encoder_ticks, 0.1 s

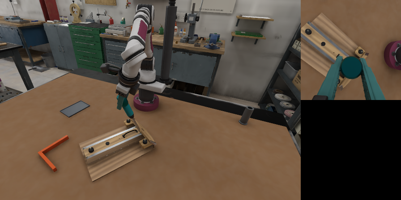R joints -18 26 86 -49 105 -106, 356 47 245, -22 -36 -91, -97 -3 25, 34. Camera 786 336 599, -78 -30 -55, -39 92 4
1841,2349,3030,1490,3243,844,34

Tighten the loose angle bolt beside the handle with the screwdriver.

1856,2360,3042,1517,3204,849,25
